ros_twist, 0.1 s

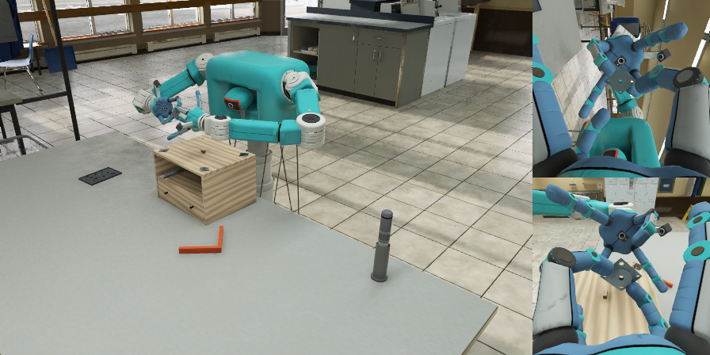R 443 31 1094, 0 100 -1, 70 -1 -71, 23, tips 0 -19 111, 82 0 119, 0 17 110, -82 0 119. L 444 65 1096, 0 -100 0, 71 0 71, 40, tips 0 27 111, 96 0 109, 0 -27 111, -96 0 108. Base. Camera 1349 1373 1588, -64 -63 -43, -70 71 0

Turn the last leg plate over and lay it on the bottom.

right_twist: {linear: {x: -0.025, y: -0.036, z: -0.009}, angular: {x: -0.24, y: 0.02, z: -0.01}}
right_gripper: {position: 0.020}
right_thumb: {thumb_x: 0.000, thumb_y: 0.000, thumb_z: 0.000}
right_index: {index_x: 0.000, index_y: 0.000, index_z: 0.000}
right_middle: {middle_x: 0.000, middle_y: 0.000, middle_z: 0.000}
right_ring: {ring_x: 0.000, ring_y: 0.000, ring_z: 0.000}
left_twist: {linear: {x: 0.001, y: 0.182, z: 0.001}, angular: {x: 0.00, y: 0.00, z: 0.00}}
left_gripper: {position: 0.040}
left_thumb: {thumb_x: 0.000, thumb_y: 0.000, thumb_z: 0.000}
left_index: {index_x: 0.000, index_y: 0.000, index_z: 0.000}
left_middle: {middle_x: 0.000, middle_y: 0.000, middle_z: 0.000}
left_ring: {ring_x: 0.000, ring_y: 0.000, ring_z: 0.000}
cmd_vel: {linear: {x: 0.000, y: 0.000}, angular: {z: 0.00}}
